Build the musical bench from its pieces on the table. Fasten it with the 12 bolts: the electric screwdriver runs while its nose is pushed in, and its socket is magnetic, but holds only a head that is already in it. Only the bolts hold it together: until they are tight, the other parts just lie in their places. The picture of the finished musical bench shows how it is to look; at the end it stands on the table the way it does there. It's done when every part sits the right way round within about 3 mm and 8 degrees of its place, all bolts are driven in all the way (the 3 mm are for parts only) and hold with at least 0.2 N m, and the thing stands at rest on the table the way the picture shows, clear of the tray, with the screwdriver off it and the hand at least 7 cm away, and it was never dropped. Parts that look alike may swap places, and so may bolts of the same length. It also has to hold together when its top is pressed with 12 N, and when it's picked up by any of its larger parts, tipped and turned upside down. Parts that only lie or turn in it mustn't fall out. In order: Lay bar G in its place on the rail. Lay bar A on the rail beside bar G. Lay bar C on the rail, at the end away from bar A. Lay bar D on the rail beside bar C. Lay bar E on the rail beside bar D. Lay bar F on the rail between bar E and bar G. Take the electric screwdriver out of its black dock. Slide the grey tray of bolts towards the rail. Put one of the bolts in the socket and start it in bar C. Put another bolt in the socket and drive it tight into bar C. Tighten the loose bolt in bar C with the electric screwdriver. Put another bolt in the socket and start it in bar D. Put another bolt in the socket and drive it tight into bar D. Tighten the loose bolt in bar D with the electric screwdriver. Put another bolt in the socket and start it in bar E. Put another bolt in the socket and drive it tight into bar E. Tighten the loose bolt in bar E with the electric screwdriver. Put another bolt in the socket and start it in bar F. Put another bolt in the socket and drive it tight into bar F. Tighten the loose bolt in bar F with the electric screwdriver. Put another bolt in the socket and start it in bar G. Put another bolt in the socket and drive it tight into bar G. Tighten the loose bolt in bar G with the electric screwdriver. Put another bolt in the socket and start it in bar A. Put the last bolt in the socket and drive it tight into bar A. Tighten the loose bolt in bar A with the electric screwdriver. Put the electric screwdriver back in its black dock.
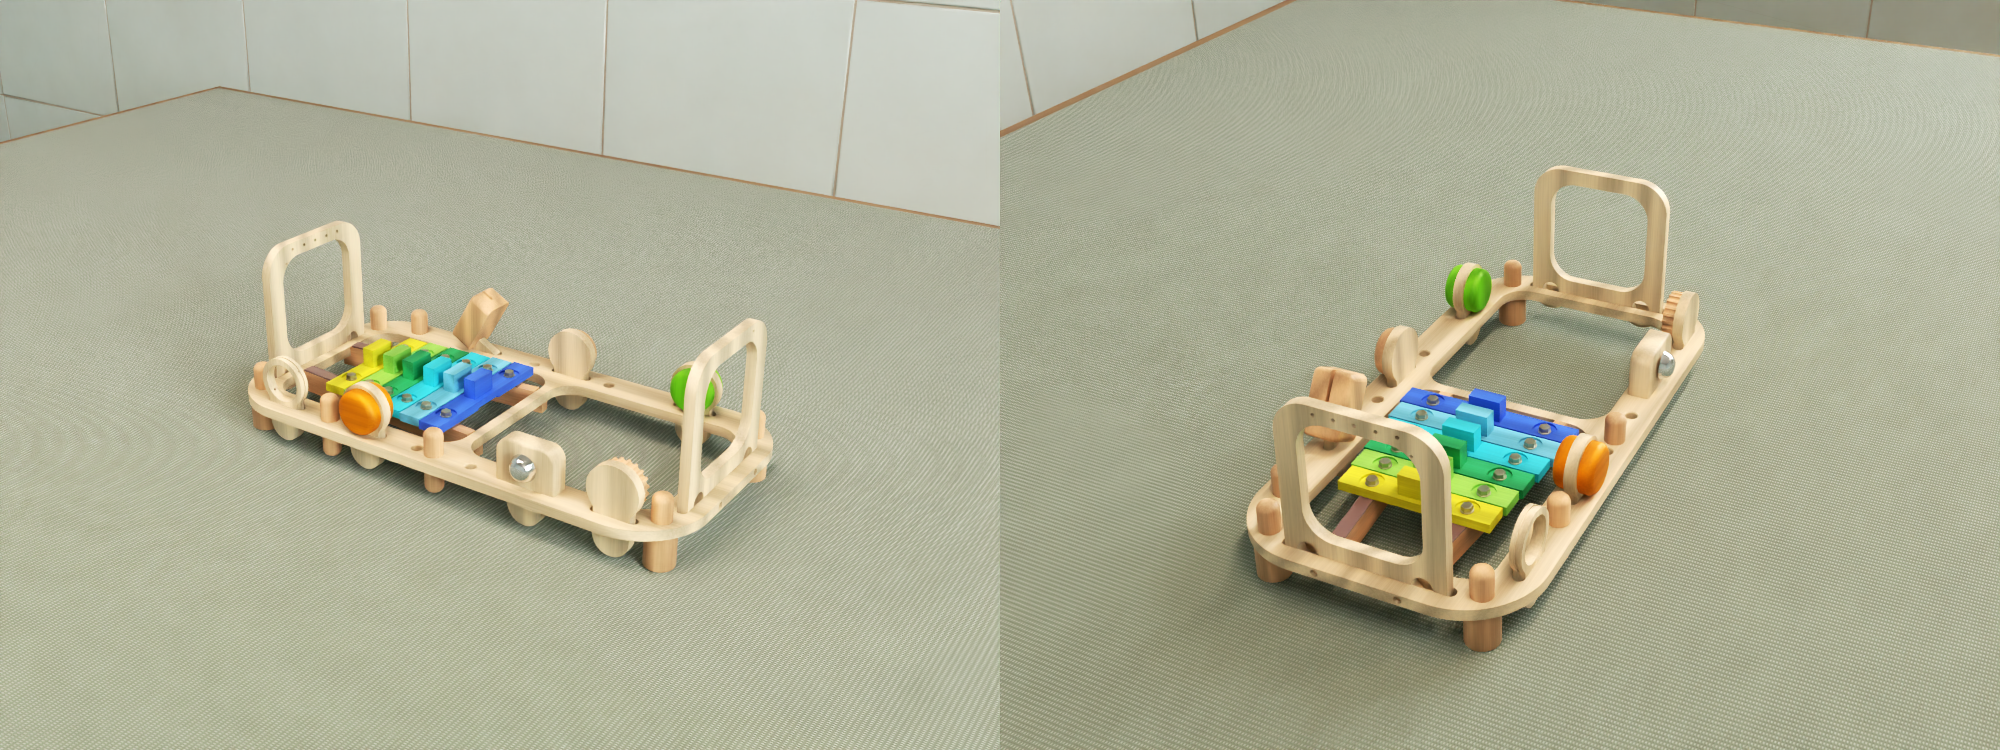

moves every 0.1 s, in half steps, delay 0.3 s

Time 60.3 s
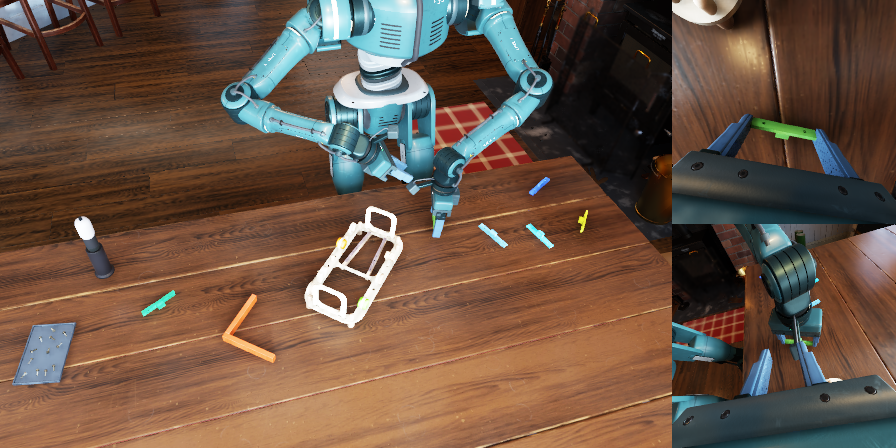C546 R547724504578560520524501403036e442694532 L572771502499600500507500600085e629688546

R496500499502498500500 L505466507503422495500
L506474509503410495500
R502500500500500500500 L502478510505404495500e500496500
L502478512505400495500
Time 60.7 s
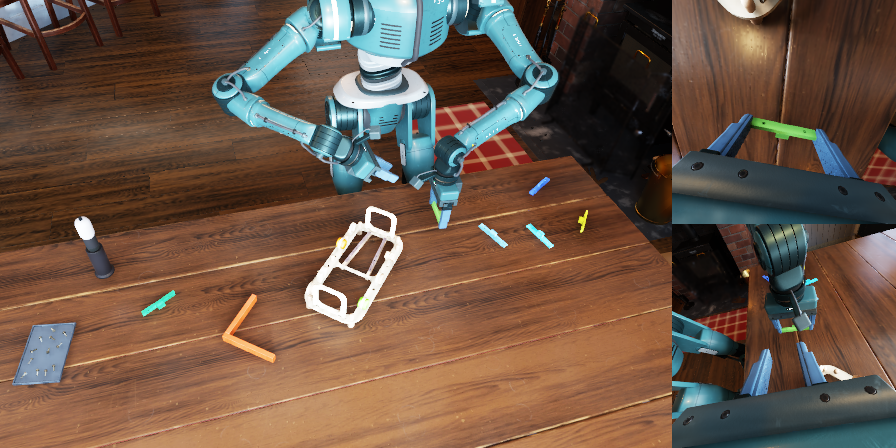C546 R539722502578558522526501403036e438690535 L573762503501600500479500598085e631684545

L502476510505400495500
L502480512507398497500
L500480512508400498500e509502504
L500478512508400498500
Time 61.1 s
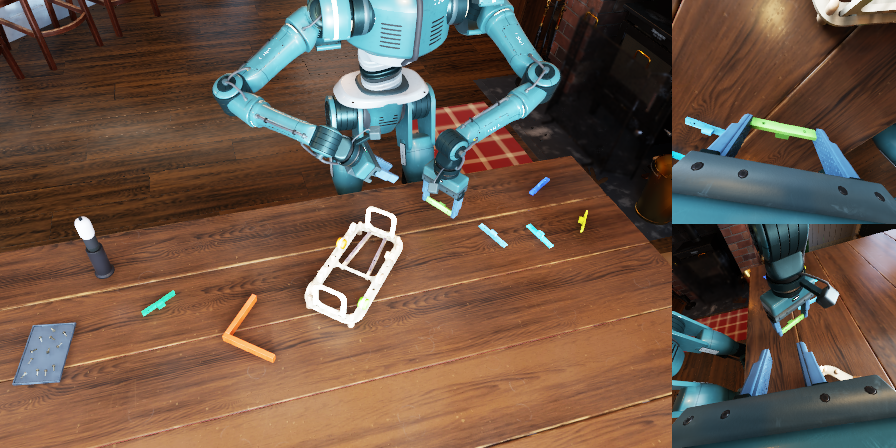C546 R539722502578558522526501404036e438690535 L574757505503600505422500563085e632683545

L500476510508400500500
L500480510507400503500
L498480509509400504500e528506517
L495478507514402510500
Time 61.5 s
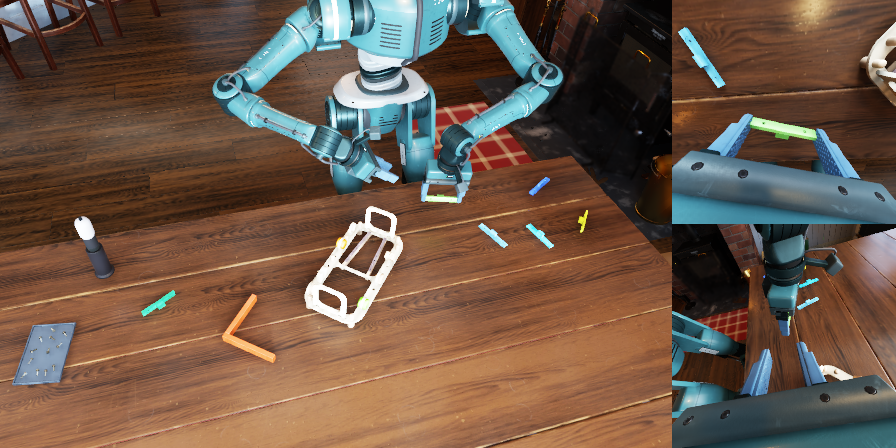C546 R539722502578558522526501404036e438690535 L575752507499599511400500495085e634684547

R502500500 L495476507518408519500
R511502502 L493478507519420527500
R521502504 L491480506519428535500
R532506508 L490480502514436542500
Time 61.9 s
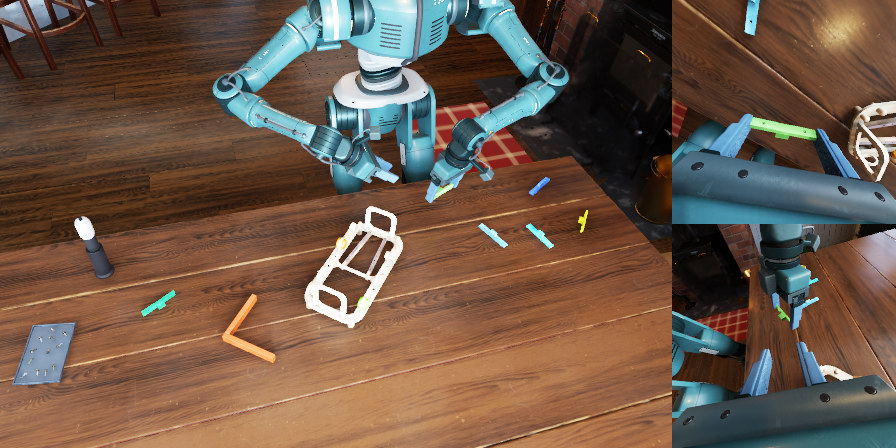C546 R539722502578558522526501404036e438690535 L575748509486598513429500430085e639686550

R543510512 L492480500511442545500e550530562
R552512517 L491478498505442550500
R558512515 L491476496501444549500
R558514515 L493478495498450543500
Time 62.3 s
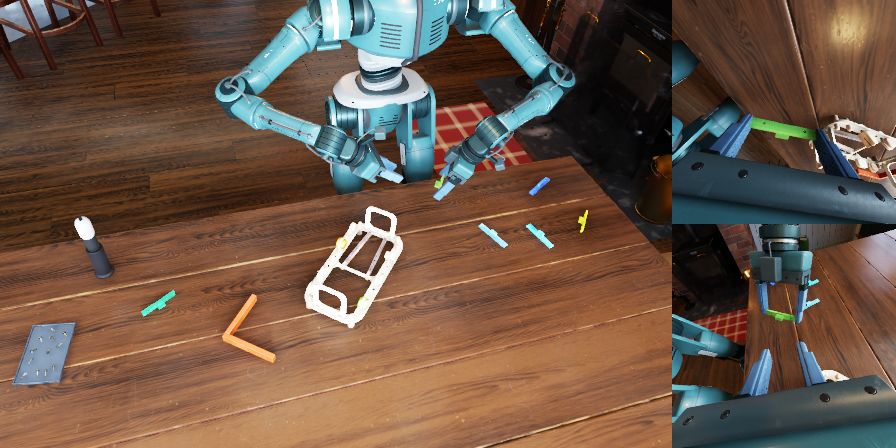C546 R543723502578558522526501404036e440692533 L572743511457589510476499403085e648692560

R556514516 L497482494497460535500
R552514515 L499490496496476523500
R543512512 L500494498496488511500
R530508508 L498498500
